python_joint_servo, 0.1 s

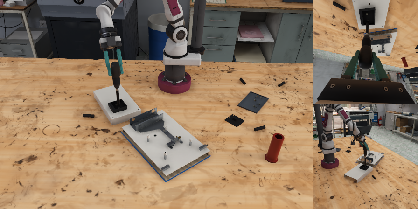R joints 65 11 117 25 66 -129, 269 -247 227, 54 20 -82, -34 94 0, 37. Camera 1276 -46 815, -80 -3 -60, -4 100 0
arm.servo_j([1.134, 0.198, 2.049, 0.442, 1.156, -2.256])
arm.gripper.move(0.037)

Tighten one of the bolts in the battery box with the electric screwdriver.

arm.servo_j([1.134, 0.200, 2.051, 0.445, 1.153, -2.259])
arm.gripper.move(0.027)
